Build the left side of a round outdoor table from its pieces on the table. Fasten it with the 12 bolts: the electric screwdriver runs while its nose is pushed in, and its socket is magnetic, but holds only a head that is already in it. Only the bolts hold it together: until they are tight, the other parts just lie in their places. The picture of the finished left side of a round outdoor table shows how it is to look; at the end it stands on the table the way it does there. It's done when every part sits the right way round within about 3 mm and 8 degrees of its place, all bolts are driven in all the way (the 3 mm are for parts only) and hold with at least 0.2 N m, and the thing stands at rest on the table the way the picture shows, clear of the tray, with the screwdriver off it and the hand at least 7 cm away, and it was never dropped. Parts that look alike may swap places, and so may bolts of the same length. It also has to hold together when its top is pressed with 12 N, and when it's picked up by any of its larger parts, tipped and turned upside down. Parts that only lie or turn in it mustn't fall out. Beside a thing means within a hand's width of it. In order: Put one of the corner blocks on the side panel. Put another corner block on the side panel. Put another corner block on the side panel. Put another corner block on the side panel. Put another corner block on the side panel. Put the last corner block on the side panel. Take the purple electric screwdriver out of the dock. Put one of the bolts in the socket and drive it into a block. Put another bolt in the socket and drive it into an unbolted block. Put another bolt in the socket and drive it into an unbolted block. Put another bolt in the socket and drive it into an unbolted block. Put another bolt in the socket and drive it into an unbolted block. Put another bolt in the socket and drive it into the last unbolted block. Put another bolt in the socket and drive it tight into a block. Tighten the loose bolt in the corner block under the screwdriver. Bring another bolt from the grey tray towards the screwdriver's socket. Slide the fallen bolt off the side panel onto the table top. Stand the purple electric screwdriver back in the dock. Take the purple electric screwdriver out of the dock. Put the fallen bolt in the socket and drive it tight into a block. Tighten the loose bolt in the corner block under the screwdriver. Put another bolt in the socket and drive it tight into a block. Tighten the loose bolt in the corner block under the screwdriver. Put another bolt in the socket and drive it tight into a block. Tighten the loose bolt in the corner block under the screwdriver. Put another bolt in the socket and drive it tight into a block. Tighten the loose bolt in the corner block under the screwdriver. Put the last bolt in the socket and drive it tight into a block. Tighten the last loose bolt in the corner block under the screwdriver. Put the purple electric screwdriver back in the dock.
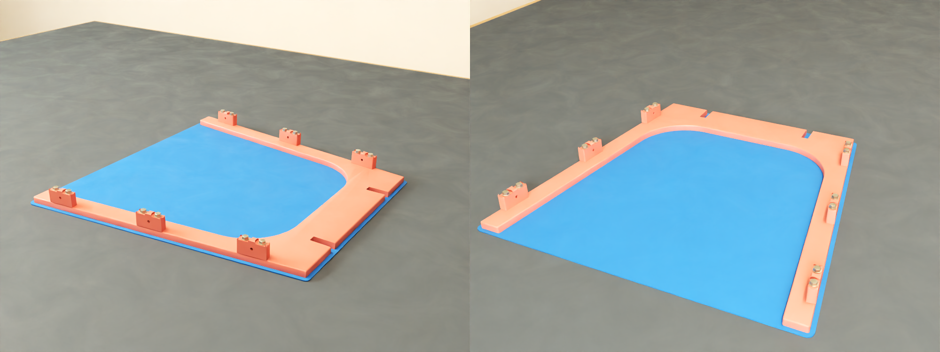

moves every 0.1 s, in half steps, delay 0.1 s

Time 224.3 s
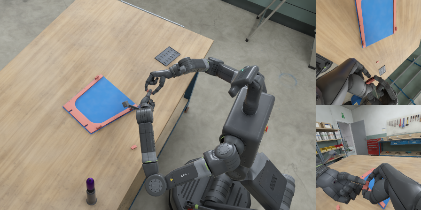C553 R533851529461564434408476531013t515527624i515566625m507545563r490543556l478541551e626869596 L532852526531495595521403488006t515468624i515439626m506457574r490460566l479461560e544865411

Lt500496500i501506500
Lt500496500i501506500
Lt500496500i500501499
Lt500499500i500502499
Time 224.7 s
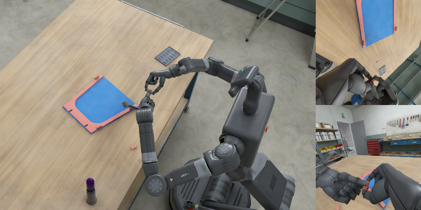C553 R533850530461564434408476531013t515527624i515566625m507545563r490543556l478541551e626869596 L532852526531495595521403488000t515464625i516444627m506457574r490460566l479461560e544865410

Lt500496498i501507497r500499499l500500499
Lt501492497i502513496m500500497r500500497l500500497
Lt501489496i502515495
Li502513496m500500497r500500497
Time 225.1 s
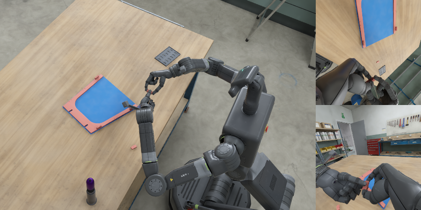C553 R533850529461564434408476531013t515527624i515566625m507545563r490543556l478541551e626869596 L532852526531495595521403488000t515463624i516445626m506457573r490460565l479461558e544865411

Lm500500497r500500497l501499498
Lm500500497l501499498
Lm500500497r500500497l501499498
Rt500508498i501493498 Lm500500497r500500497l500500498
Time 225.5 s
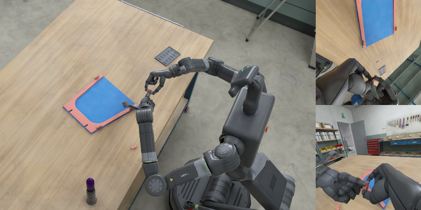C553 R533850529461564434408476531013t515527624i515566625m507545563r490543556l478541551e626869596 L532852526531495595521403488000t515463624i516445626m506457569r491460561l479460555e544865411

Rt500502500i500498500 Lm500500497l500500498
Rt500499500i500501500 Li502513495m500500497r499500497l500500498
Rt500498500i500501500 Lm500500497r499499498l500500498
Rt500498500i500502500 Ll500499498
